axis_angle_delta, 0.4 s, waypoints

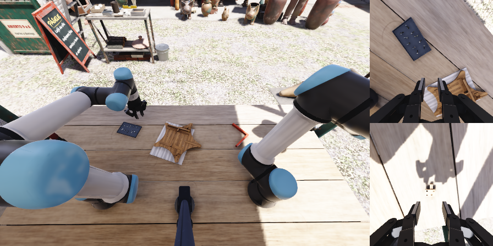R 432 -775 94, 1 1 -100, 98 -22 1, 44. L 460 270 190, 0 1 -100, 65 -76 -1, 26. Camera -87 -1 855, 59 0 -81, -1 -100 0

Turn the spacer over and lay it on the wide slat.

right position: -0.1 0.5 -5.5; rotation: -0.87 0.01 -0.50 0.9
